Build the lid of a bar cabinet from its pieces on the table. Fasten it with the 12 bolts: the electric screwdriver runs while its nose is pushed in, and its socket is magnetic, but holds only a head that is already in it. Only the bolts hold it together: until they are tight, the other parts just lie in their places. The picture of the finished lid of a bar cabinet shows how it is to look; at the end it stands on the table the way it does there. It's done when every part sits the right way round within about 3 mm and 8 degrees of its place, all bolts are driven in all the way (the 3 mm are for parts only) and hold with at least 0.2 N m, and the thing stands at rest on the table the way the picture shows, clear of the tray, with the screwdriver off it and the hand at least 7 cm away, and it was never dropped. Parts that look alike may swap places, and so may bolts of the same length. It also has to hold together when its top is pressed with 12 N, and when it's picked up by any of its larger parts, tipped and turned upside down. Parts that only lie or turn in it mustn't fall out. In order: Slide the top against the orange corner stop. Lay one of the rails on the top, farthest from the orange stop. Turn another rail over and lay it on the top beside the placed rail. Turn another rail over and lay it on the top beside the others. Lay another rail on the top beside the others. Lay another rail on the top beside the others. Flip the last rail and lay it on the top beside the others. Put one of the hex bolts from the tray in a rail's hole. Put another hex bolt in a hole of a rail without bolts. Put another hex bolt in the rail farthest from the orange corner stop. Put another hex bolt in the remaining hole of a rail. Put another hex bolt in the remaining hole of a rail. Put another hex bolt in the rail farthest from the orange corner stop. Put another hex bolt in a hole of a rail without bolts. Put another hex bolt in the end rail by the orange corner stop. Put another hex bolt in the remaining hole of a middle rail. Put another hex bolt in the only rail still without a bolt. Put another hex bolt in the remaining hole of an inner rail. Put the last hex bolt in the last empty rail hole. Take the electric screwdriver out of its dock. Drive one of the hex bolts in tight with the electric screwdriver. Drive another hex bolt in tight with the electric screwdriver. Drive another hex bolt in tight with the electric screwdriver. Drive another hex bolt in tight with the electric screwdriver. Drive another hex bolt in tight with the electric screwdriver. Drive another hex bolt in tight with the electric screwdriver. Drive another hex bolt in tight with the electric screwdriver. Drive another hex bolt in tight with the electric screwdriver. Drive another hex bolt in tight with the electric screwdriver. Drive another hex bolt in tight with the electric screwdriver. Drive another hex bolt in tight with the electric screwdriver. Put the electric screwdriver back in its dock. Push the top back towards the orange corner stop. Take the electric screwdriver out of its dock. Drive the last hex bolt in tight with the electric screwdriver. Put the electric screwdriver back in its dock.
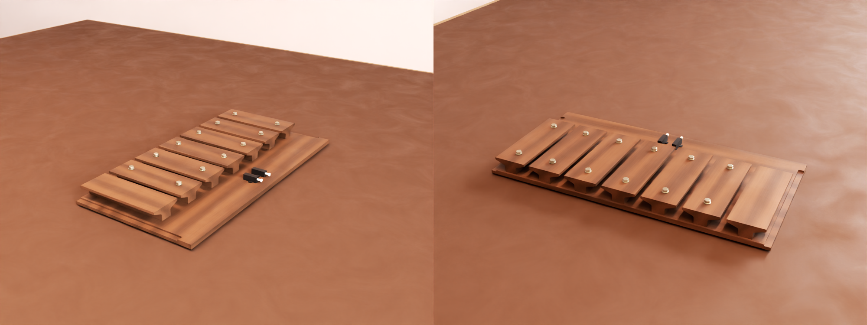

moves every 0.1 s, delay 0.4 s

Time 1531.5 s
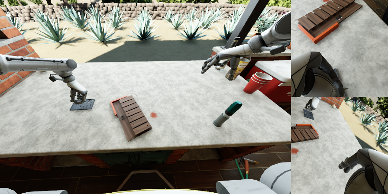C546 R587567356500600500421500562104t509490633i526612635m507612636r489543571e643509262 L388620352461582459412453491000t519454622i519442624m507453575r489456567e370526299

L533493489502496518500t499499500e531483517
L532493488503496517500t499499500
L532494489505496517500t499499499
L531496489508496517500t499499499
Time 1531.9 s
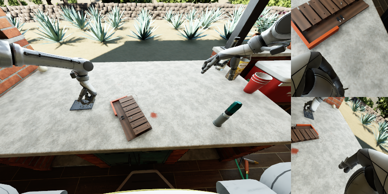C546 R587567356500600500421500562104t509490633i526612635m507612636r489543571e643509262 L403615347444566449428431491000t519455622i519442624m507453576r489456567e380519307

L530497489509496516500t499499500i500502499e537486513
L528498490510497514500t499499500
L527499490512497514500t499499500
L527499489513497513500t499498499
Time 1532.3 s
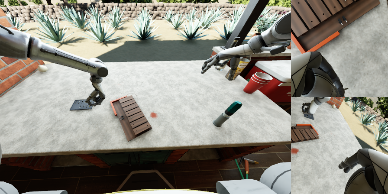C546 R587567356500600500421500562104t509490633i526612635m507612636r489543571e643509262 L416612343432551448450415483000t519455622i519442624m507453576r489456568e393511314

L527500489514498512500t499498499
L527501490515498511500t499498499
L526501490515498510500t499499499e544494506
L525501489516499509500t499499499
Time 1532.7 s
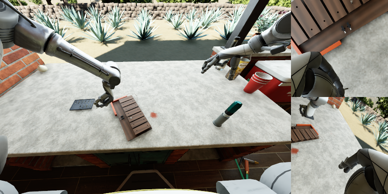C546 R587566356500600500421500562104t509490633i526612635m507612636r489543571e643509262 L427611340424543451469410470000t519455622i519443624m507453576r489456568e409505319

L525500489517500508500t499499500
L524500490518500506500t499498500
L524501490518500505500t499498500
L524503488518501504500t499498499
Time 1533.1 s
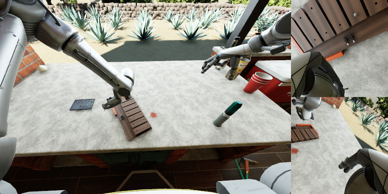C546 R587566356500600500421500562104t509490633i526612635m507612636r489543571e643509262 L441611335418537458489416447000t519455622i519443624m507453576r489456568e427501322

L525504488518501503500t499499499
L524504489518502502500t499499499
L524504489519502501500t499499499
L525505488519503500500t499498500e533516500
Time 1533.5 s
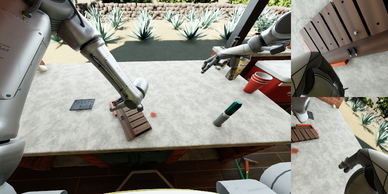C546 R587566356500600500421500562104t509490633i526612635m507612636r489543571e642509263 L451612332414538467498432427000t519455622i519443624m507453576r489456568e445500322

L525507488518503500500t499498500e521527506
L524508489518503499500t499499500e521530506
L523508489518504499500t499498499
L523507488518504498500t499498499
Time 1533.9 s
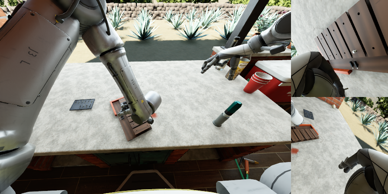C546 R587567356500600500421500562104t509490633i526612635m507612636r489543571e642509263 L462614328411542481498455411000t519455622i519443624m507453576r489456568e462501320

L519511489515503499500t499498499
L513516492510503499500t499498499e522528498
L506515495506502499500t499498499e506528505
L500510498t499498499e497521507
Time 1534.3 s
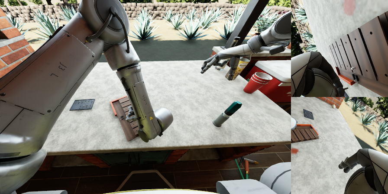C546 R587567356500600500421500561104t509490633i526612635m507612636r489543571e642509263 L474618324411546499492482402000t519455622i519443624m507453576r489456568e474512320

L499506499t499498499e493515507
L500504499t499498499e493512506
L500502499t499498499e492511506
L498501500t499498499e491510506
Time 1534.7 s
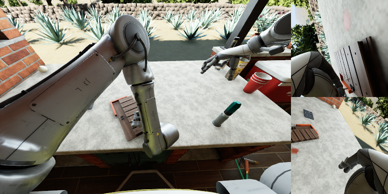C546 R587567356500600500421500562104t509490633i526612635m507612636r489543571e642509263 L480623322412547510488498401000t519455622i519443624m507453576r489456568e484522320

Lt499498499
Lt499498499
L500499499t499498499
Lt499498499
